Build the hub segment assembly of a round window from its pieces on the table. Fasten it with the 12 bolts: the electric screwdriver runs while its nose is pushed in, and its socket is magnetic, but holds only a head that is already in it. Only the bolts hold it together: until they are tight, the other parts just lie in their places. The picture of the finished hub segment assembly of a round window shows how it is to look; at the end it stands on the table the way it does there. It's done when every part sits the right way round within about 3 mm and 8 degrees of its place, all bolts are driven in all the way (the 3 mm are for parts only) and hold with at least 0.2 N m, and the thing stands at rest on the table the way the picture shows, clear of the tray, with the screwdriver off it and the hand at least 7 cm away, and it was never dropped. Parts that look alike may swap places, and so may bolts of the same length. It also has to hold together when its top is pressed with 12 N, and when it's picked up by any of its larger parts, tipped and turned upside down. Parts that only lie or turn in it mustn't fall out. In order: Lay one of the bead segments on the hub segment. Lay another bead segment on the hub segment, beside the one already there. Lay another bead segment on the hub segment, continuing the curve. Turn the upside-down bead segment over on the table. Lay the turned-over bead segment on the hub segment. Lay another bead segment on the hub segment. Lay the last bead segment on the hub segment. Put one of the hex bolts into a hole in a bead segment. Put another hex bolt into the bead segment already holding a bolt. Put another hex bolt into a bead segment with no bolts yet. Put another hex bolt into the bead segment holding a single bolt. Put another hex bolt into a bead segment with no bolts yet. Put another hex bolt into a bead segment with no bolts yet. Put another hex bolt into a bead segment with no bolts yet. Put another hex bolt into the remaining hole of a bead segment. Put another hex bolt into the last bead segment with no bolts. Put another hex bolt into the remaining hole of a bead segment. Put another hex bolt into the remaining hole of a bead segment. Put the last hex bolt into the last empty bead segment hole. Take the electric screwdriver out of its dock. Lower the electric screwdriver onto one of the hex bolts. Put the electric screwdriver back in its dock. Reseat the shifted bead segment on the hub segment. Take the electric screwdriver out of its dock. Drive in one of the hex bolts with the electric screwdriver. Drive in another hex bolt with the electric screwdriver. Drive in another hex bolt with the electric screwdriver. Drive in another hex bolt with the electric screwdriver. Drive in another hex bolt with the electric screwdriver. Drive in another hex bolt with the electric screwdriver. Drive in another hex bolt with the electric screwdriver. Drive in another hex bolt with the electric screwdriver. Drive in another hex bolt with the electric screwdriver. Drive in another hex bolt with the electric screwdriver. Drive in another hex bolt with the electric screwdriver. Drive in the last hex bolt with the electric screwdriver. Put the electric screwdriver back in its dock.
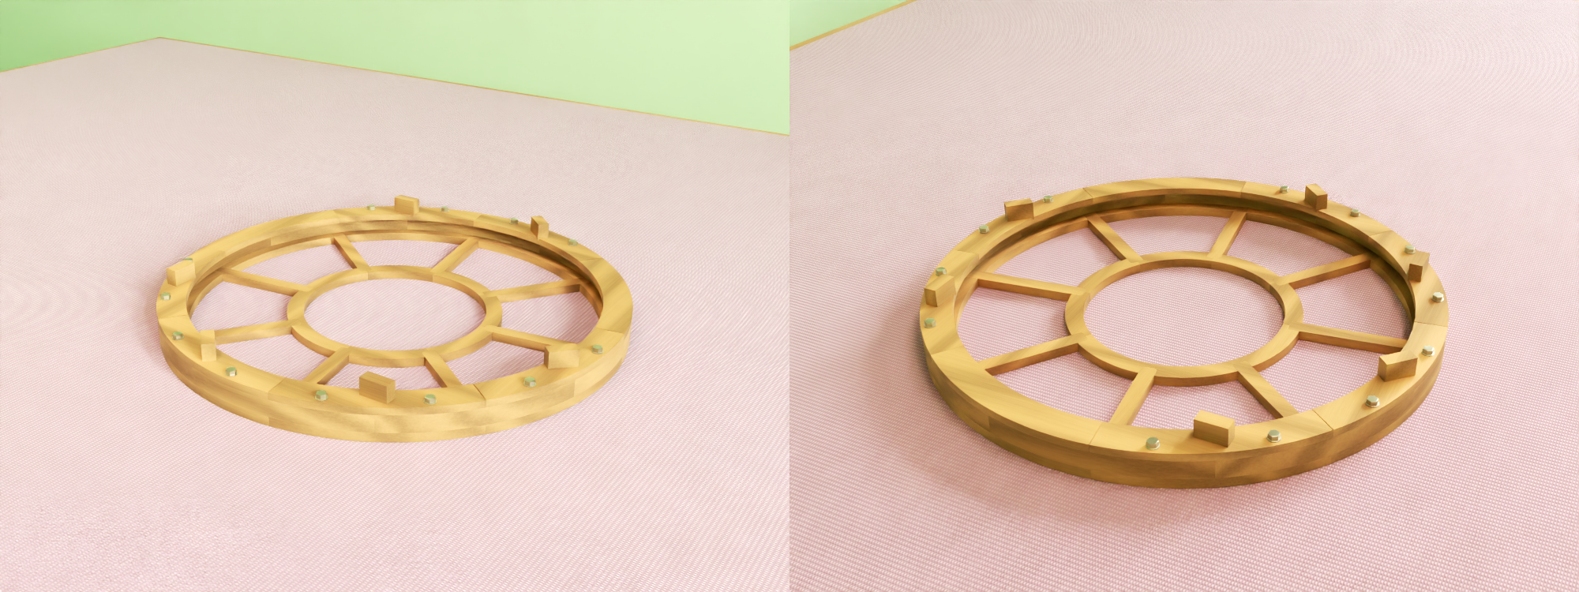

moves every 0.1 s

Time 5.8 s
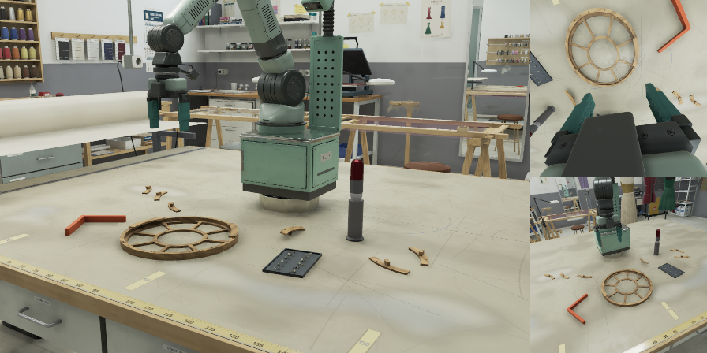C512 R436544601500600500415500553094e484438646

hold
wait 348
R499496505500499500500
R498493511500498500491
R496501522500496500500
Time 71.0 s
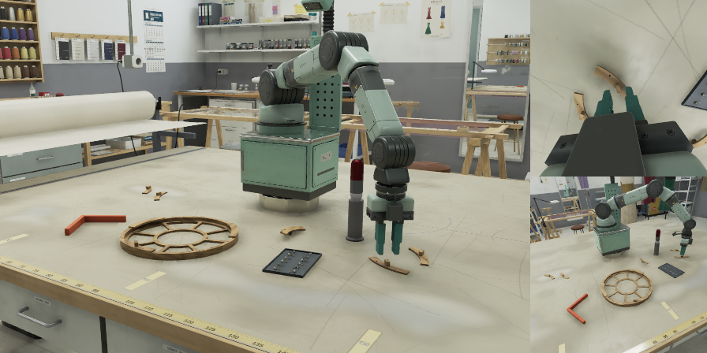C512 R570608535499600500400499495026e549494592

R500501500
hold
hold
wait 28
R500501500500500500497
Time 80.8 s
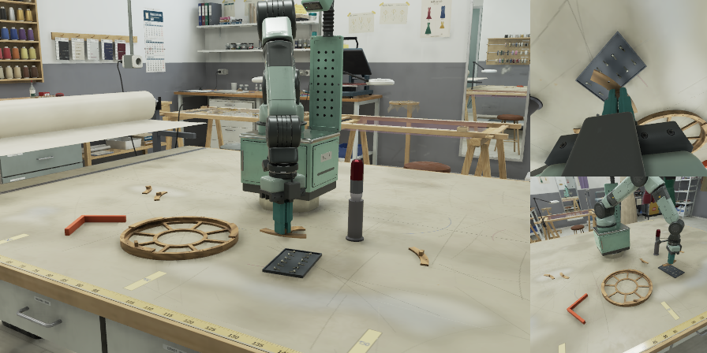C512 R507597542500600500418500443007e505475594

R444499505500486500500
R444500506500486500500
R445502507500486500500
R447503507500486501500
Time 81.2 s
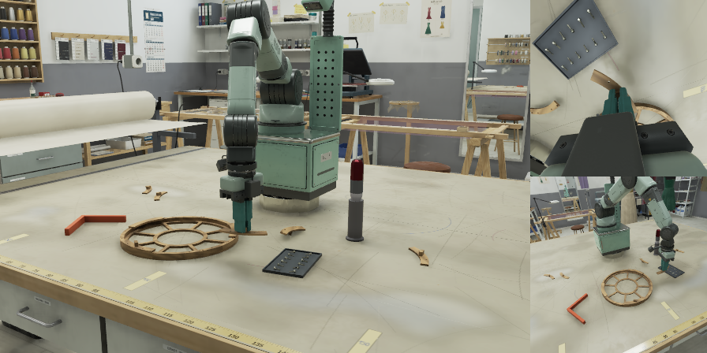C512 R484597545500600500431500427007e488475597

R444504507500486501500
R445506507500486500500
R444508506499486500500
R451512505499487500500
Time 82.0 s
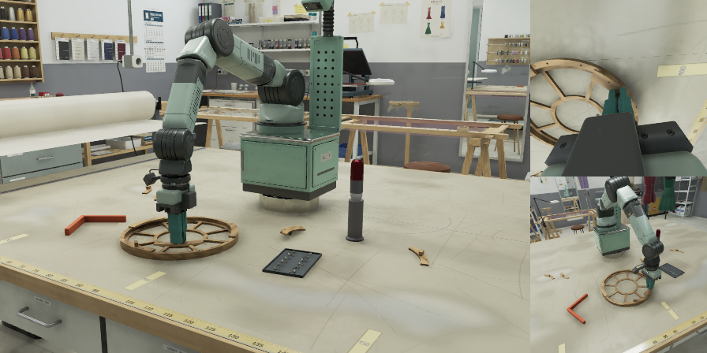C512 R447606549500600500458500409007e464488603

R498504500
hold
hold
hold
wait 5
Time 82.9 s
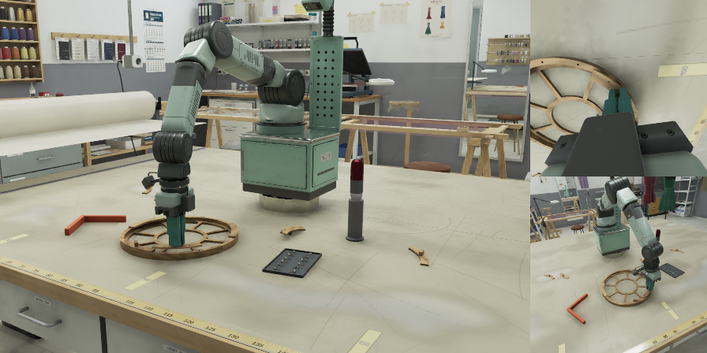C512 R447607549500600500458500409007e463488602

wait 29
R500501499
R500503499
R501504499
R500504499
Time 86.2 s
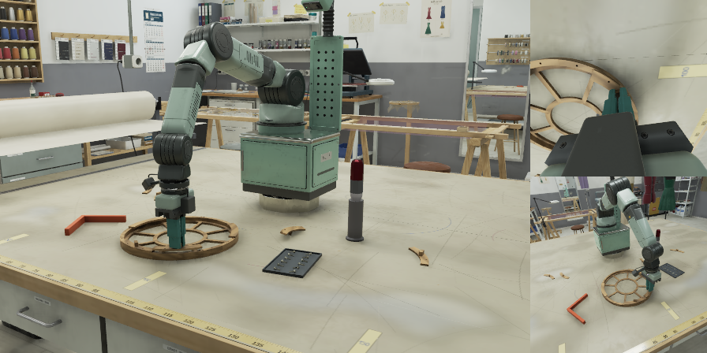C512 R447608549500600500458500409007e463489602

R500503500
R499503501
R499502502
hold
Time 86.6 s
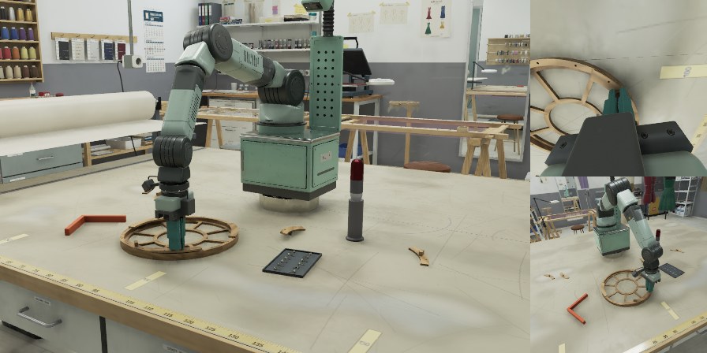C512 R447609549500600500458500409007e463490602

R500501501
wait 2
R501501500
hold
R500501500
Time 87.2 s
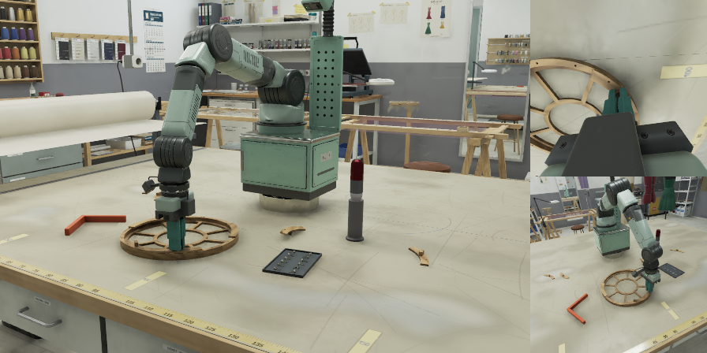C512 R447610549500600500458500409007e463490602

hold
hold
R500502500
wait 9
R500502501501499500515
R500501500501499500509
R500500500500500500500
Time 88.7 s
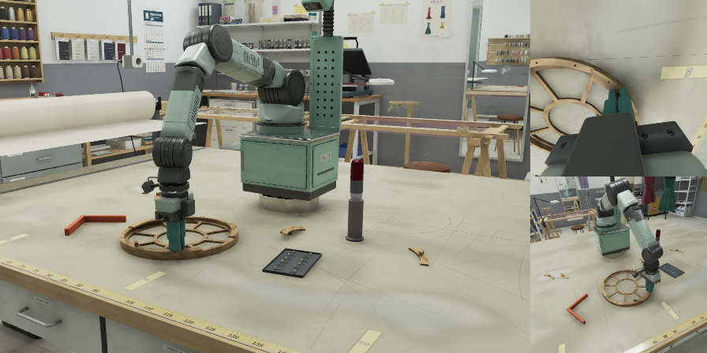C512 R447610549500600501459501409012e463491602

R500499500
hold
hold
hold
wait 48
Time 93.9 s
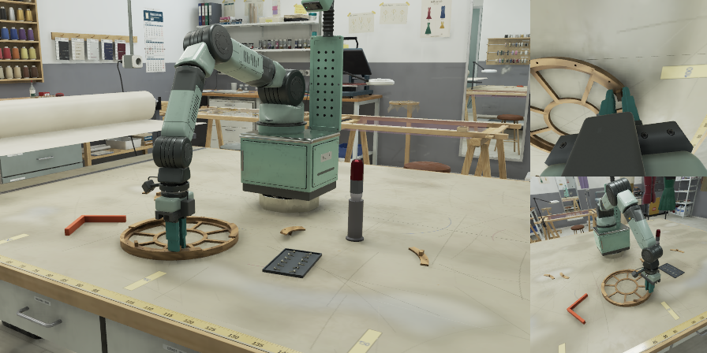C512 R447610549500600500459500409016e463491602

R501497500
R503489500500499500500
R509481500500497500500
R524477500500493500500
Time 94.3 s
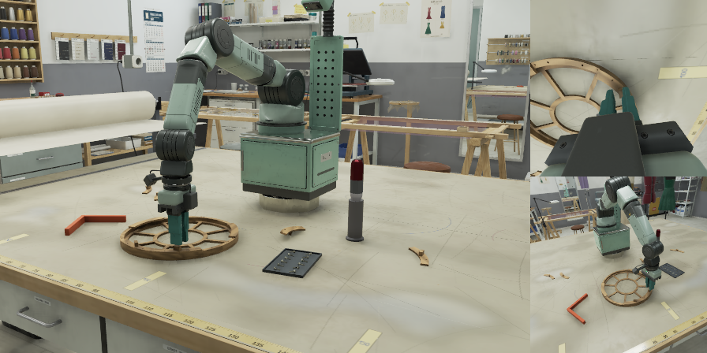C512 R449604549500600500461500408016e464487603

R539479501500489500504
R550484501500486500500
R553490502501485500503
R556493502501484500500
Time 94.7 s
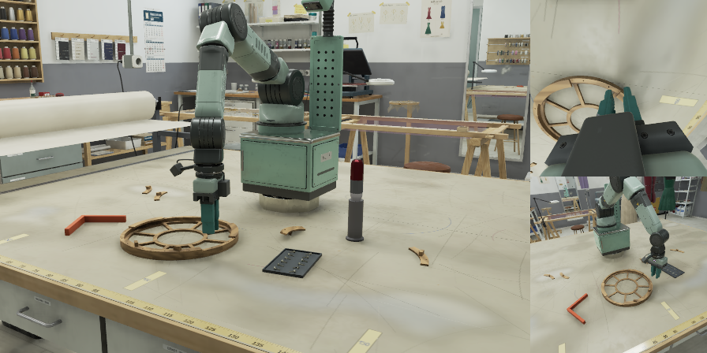C512 R470598550500600500481500402019e473478602

R556496502500484500500
R556496501500484500500
R555497501500485500503
R556498501500484500500
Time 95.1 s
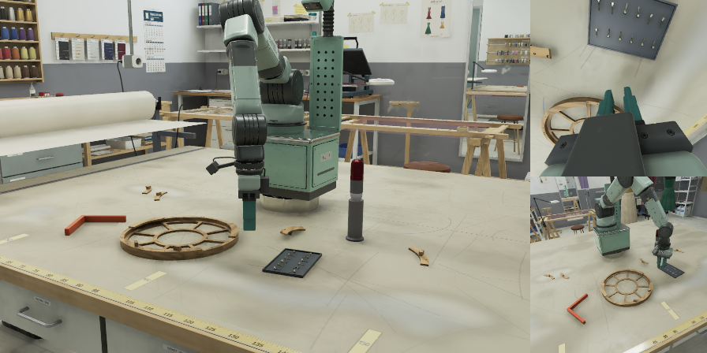C512 R493597550499600500503500400022e485473599

R556499500500484499503
R555499500500484499500
R555499500500485500500
R556499501500484500500
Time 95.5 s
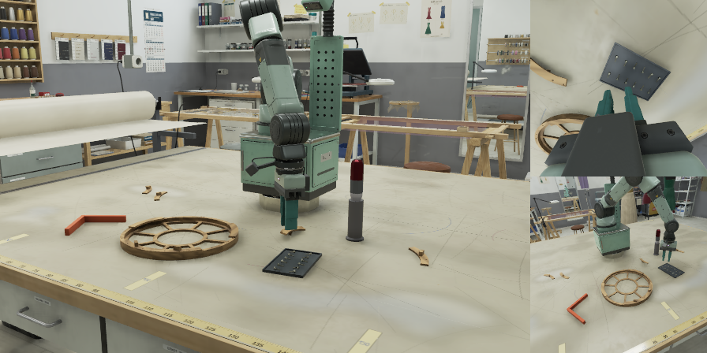C512 R517596550500600500526500403023e498472596

R556500501500484500500
R556501501500484500500
R556500501500484500505
R553500500500485500500
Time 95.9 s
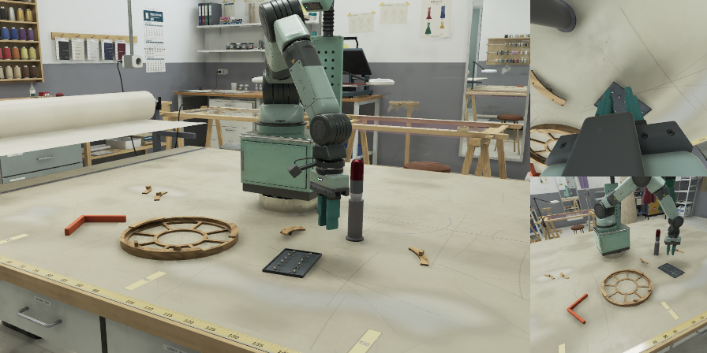C512 R540596550500600500548500412028e510474594

R555500500500484500500
R556502500500484500500
R557502500500484500500
R556503500500485499500
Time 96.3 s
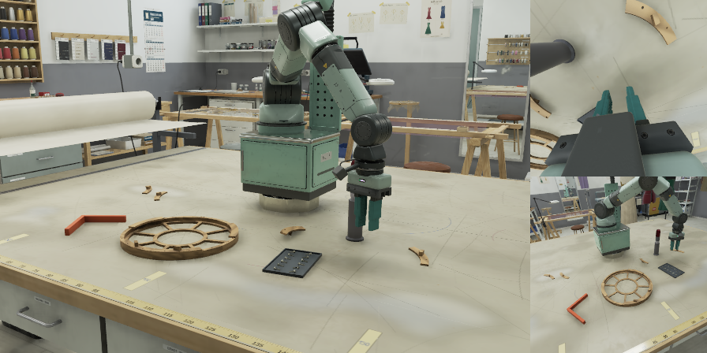C512 R563597550499600500567500425028e523479592

R556505501500485499500
R554508501500485500503
R552511501500485500500
R547515500499486500497
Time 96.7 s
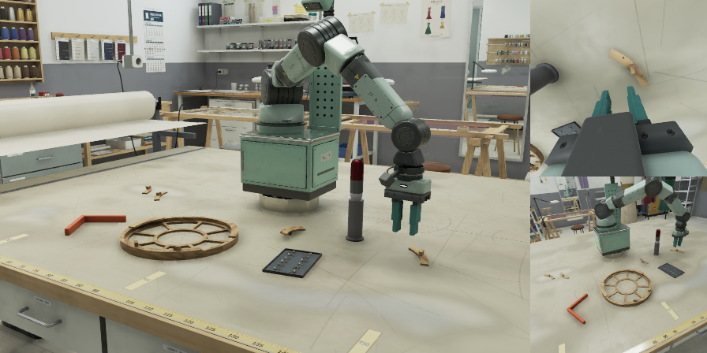C512 R585601550500600500581500441031e536488590

R536518500499489500500
R522518500500493500500
R511516500500497499500
hold
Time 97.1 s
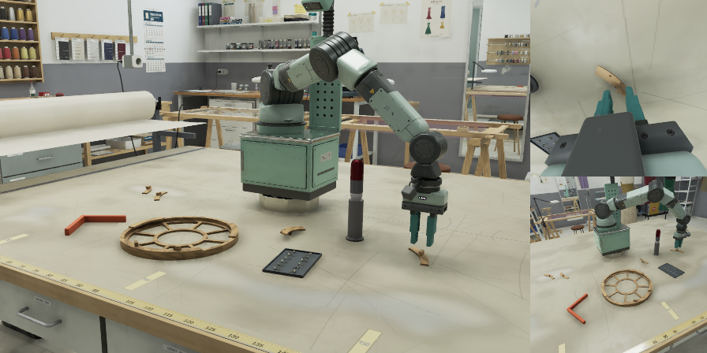C512 R594608551500600500586500449026e543497589

R501503500
hold
R500500500
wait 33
R500501500500500500497
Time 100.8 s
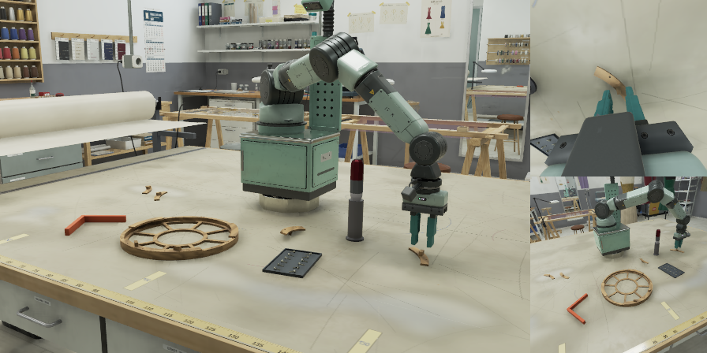C512 R594608550500600500586500449026e543498589

R500503500500500500507
R500506500500500500490
R500508500500500500496
R500508500500500500494
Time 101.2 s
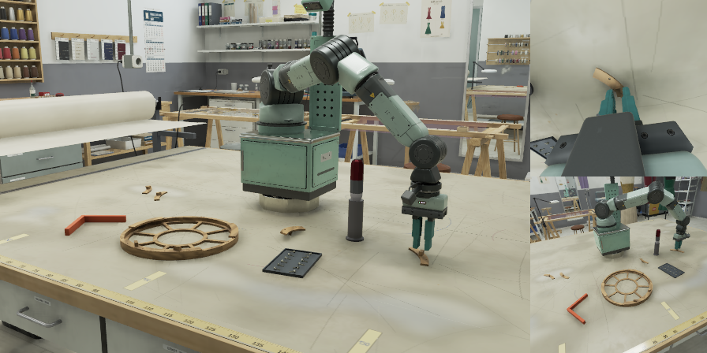C512 R594610550500600500586500449016e544499589

R500507500
R499506499
R499505500
R500505500
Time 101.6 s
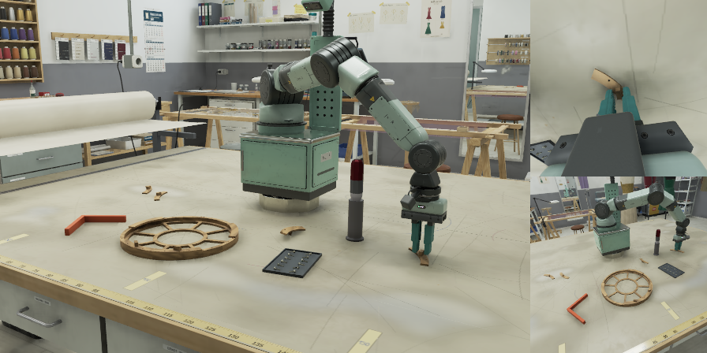C512 R594613550500600500586500449017e544501589

R500504501
R500503501
hold
hold
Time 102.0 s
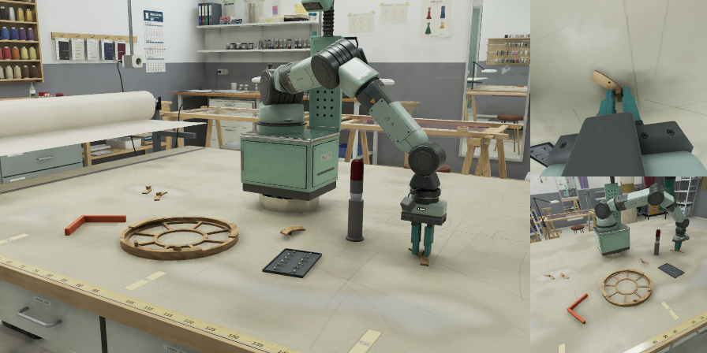C512 R594614551500600500586500449017e545502588

R500500500500500500483
hold
hold
hold
hold
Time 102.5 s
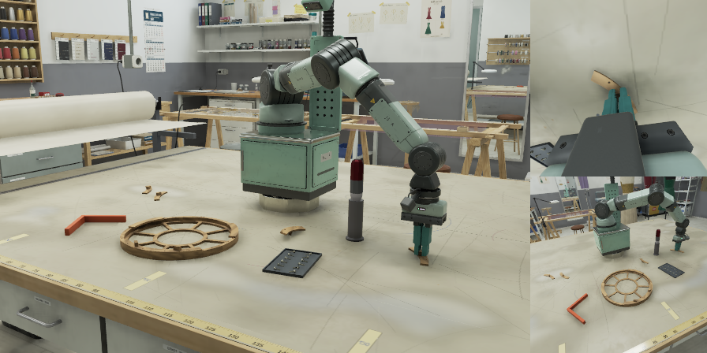C512 R594614551500600500586500449007e545502588

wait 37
R499496500
R497487500
R490477500500502500500
R476472500500504500500
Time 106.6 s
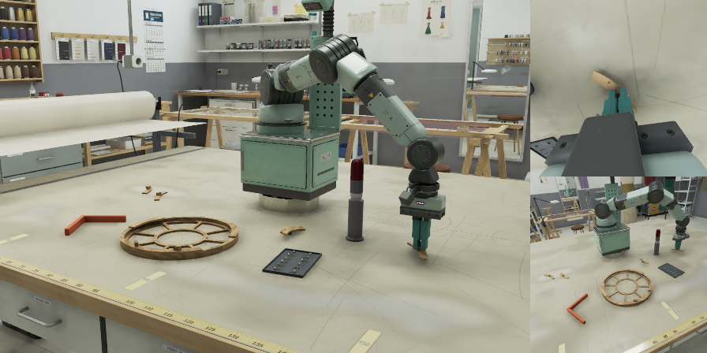C512 R592609551500600500585500448007e543497589

R462473502500506500500
R453479504500507500500
R449485505501508501500
R447490505501509501500
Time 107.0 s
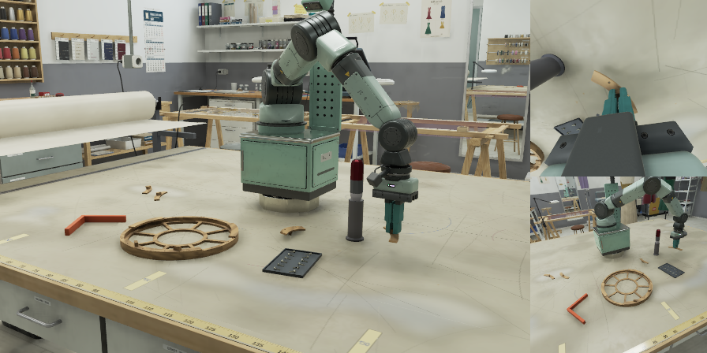C512 R574600552500600499580500440007e530483590

R446493505501509500500
R446495505500509500500
R446496505500509500500
R445497505500508500500
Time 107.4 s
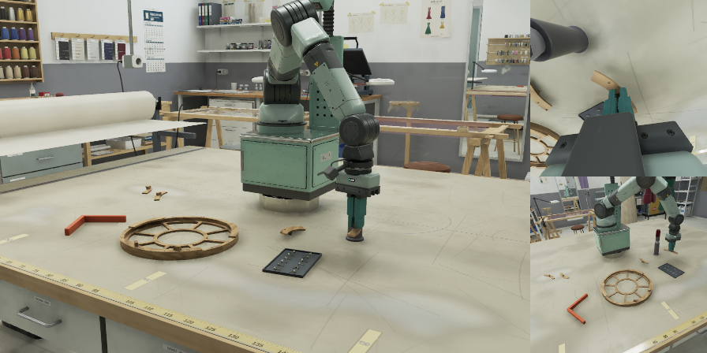C512 R552597554500600500571499430007e517475593

R443498505501508500500
R444499505501509501500
R445499504500509501500
R447500504500508500500e473493508
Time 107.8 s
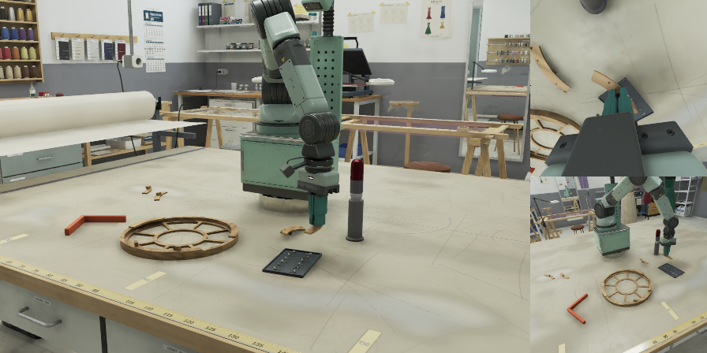C512 R528597556500600500562500422007e503471596

R444500504500509500500
R446501505500509500500
R444503506500509500500
R446504506500508500500
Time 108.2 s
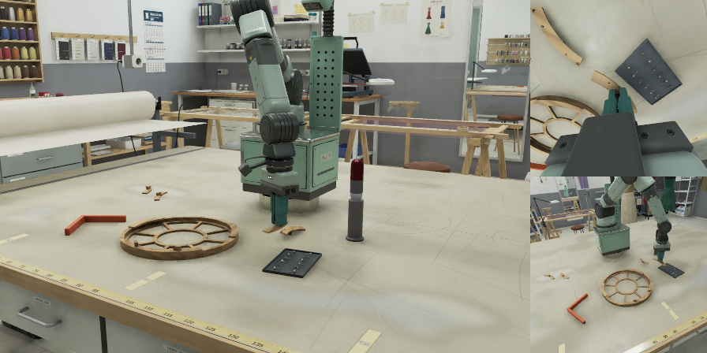C512 R505597559500600500551500414007e490470600

R444505506500508501500
R445507505500509501500
R448511504500509500500
R455514504500507500500
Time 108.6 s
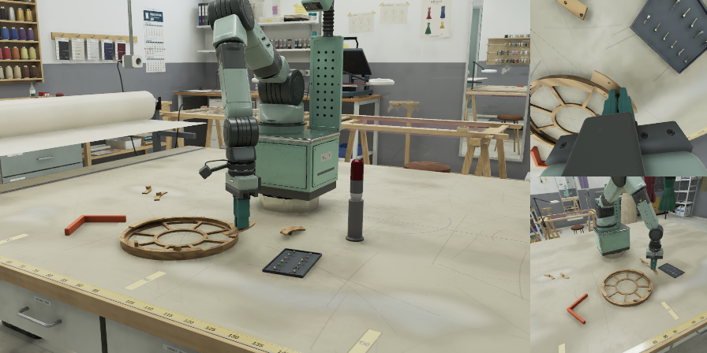C512 R483600561500600500540500408007e476472604

R465515503500505500500
R477515502500504500500
R489512501
R496507500
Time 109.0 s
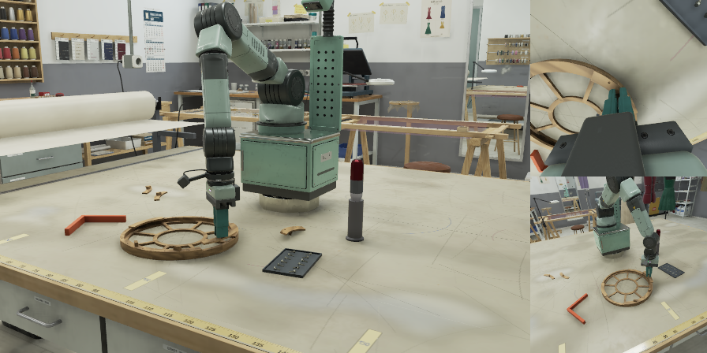C512 R472606562500600500535500406007e470478604

hold
hold
hold
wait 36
R500501500
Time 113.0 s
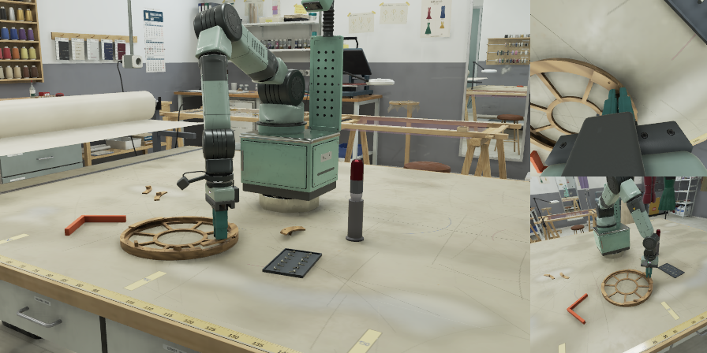C512 R472607562500600500535500406007e470478604

R500503500
R500504500
R500504500
R500503500
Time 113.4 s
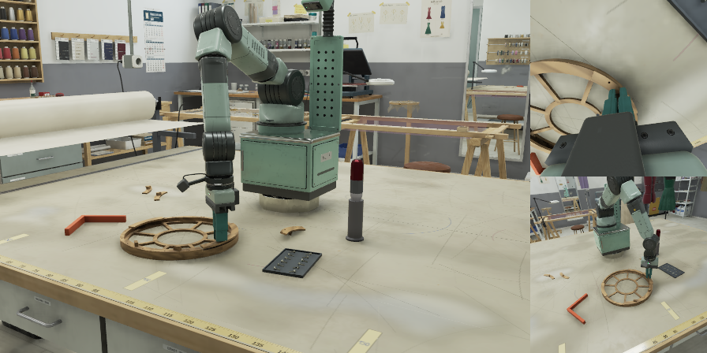C512 R472608562500600500535500406007e470479603

R499502501
R498501501
R498501501
hold
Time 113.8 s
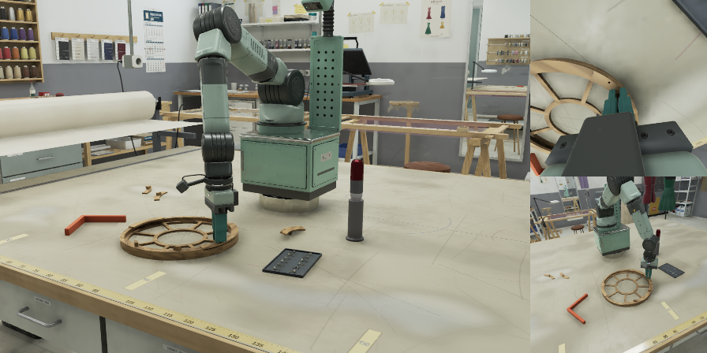C512 R471609562500600500535500406007e469480603

R500501501
hold
R500501500
R500501500
hold
R500501500
R500501500
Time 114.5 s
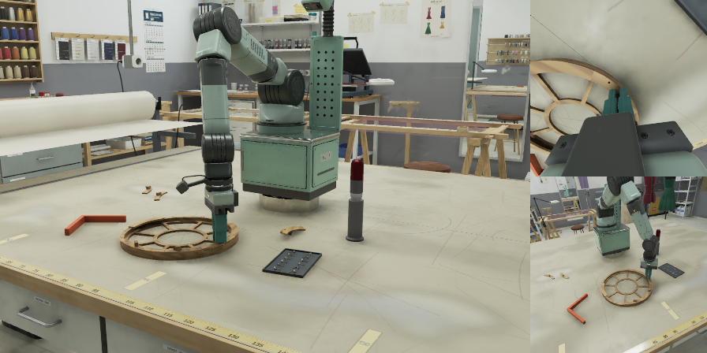C512 R471609562500600500535500406007e469480603

R500502500
hold
R500502500
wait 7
R500502500500500500514
R500501500500500500509
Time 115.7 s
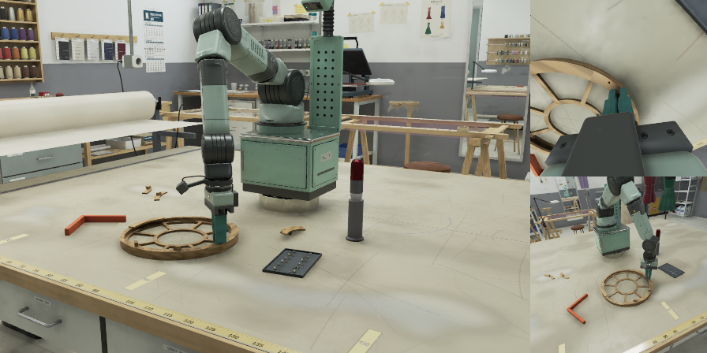C512 R471610562500600500535500406009e469480603

R500500500
hold
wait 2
R500499500
hold
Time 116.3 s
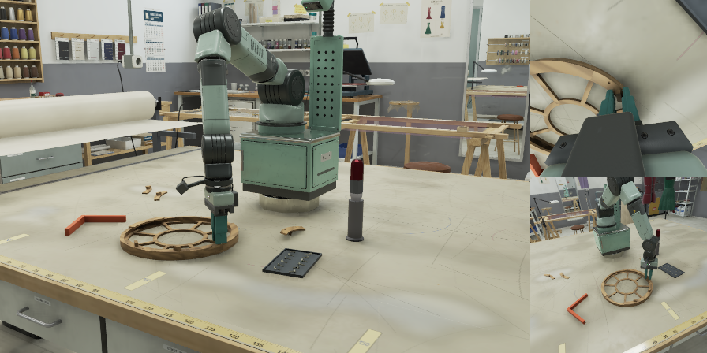C512 R471610562500600500535500406016e469480603

hold
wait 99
R501496500
R502487501501499500500
R505479502502497498504
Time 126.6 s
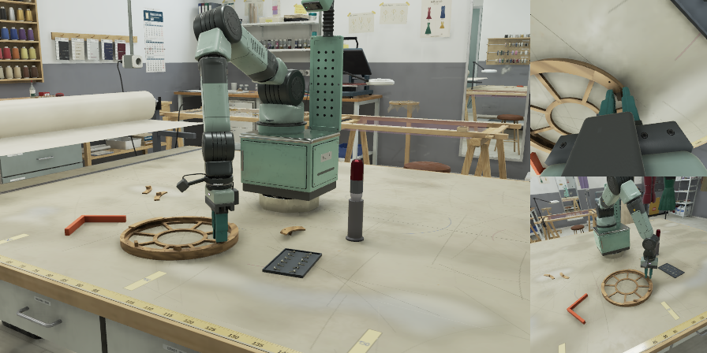C512 R472607562500600501535501406016e470478604

R512476505504493494500
R519479508507490492506
R523485510509488491500
R524491510510487491504
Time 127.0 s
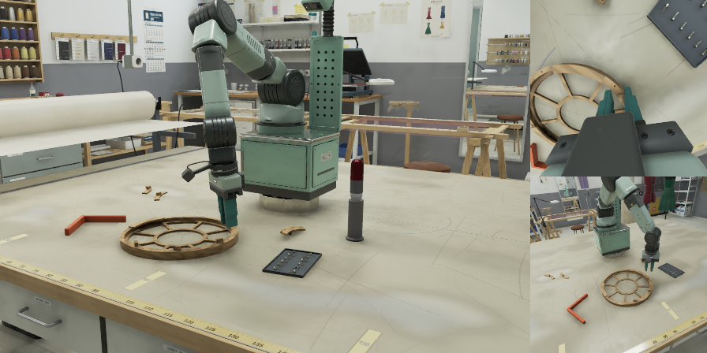C512 R479599565509599510547504412022e465476608

R523495510511487491500
R523496509511487491505
R522498509511487492500
R522499509511487494504
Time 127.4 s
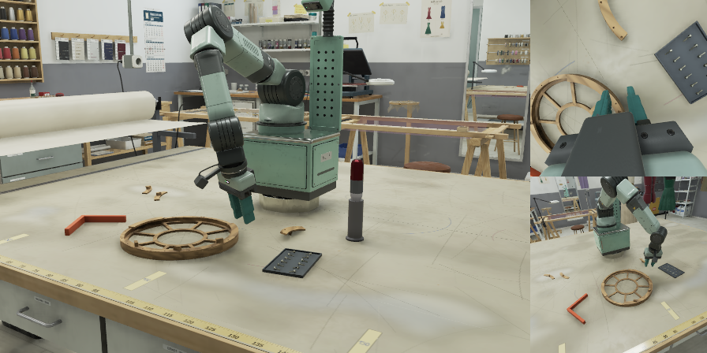C512 R488597569517595527564510424031e463481606

R522500509512487495500
R522501510512487495500
R521502510512487496500
R522502510513486497500
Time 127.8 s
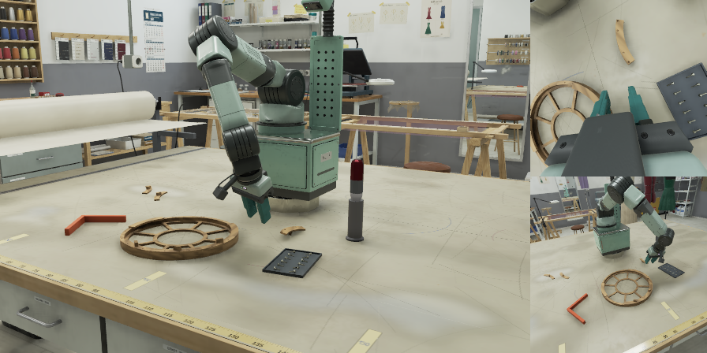C512 R497597573517587546578517440035e467488600

R521503510513486498500
R522505510513486498504
R521507509512487499500
R520509509511487499500
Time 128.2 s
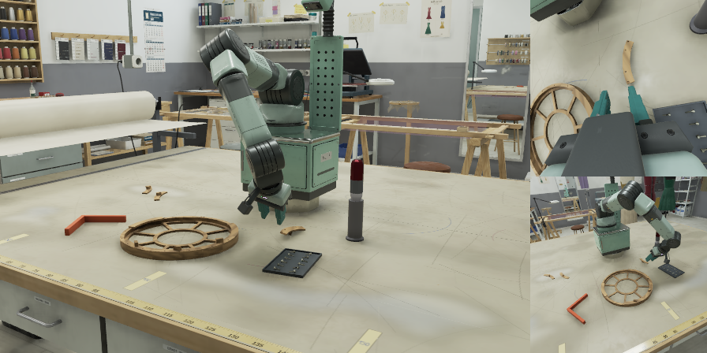C512 R506599577508577564589524460039e476497592

R518513508510488500497
R514515506508491501500
R509516504506494501500
R505513502
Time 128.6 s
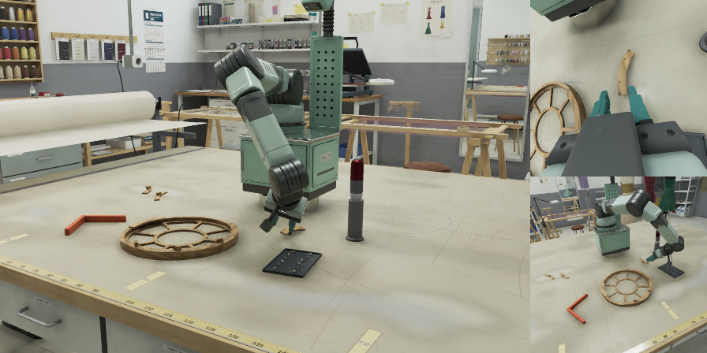C512 R512605580498568573593528476036e484507587

R502507501
hold
hold
hold
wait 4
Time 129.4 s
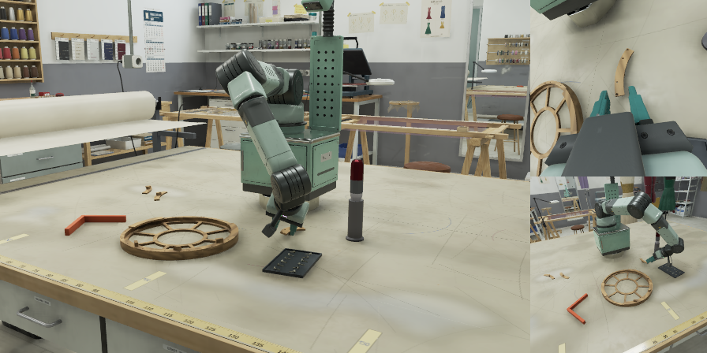C512 R513606580498568573593529476036e485508586

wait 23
R500501500500500500503
R500502503
R500504505500500500494
R500504505
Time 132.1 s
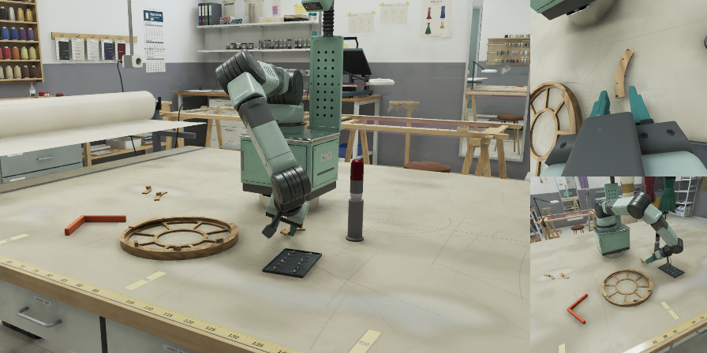C512 R513608581498568573593529476030e485508586

R500504504500500500491
R500504504
R500504504
R500504504
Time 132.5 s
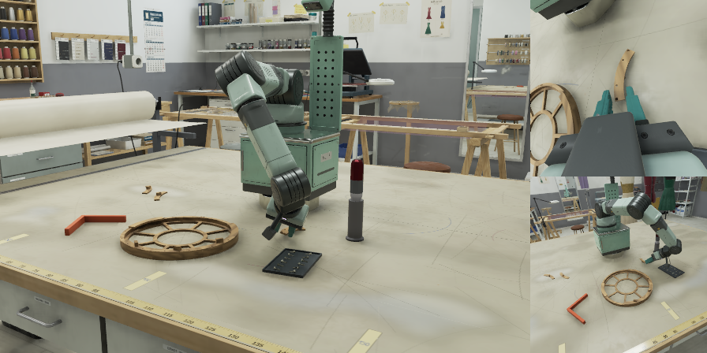C512 R513609583498568573593529476028e484509586

R500503503
R500502502
R500502502
hold
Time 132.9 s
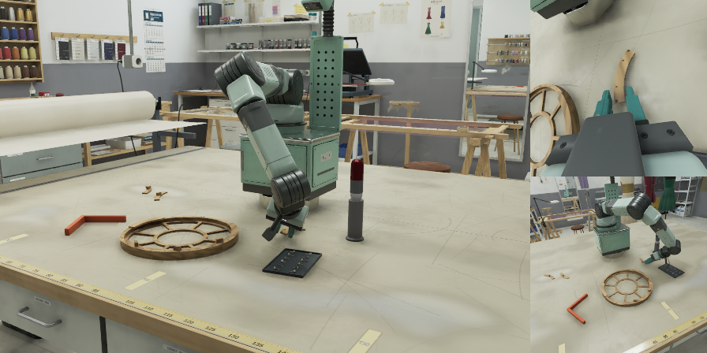C512 R513610584498568573593529476028e484509586

hold
R500500499500500500486
hold
R500500500
hold
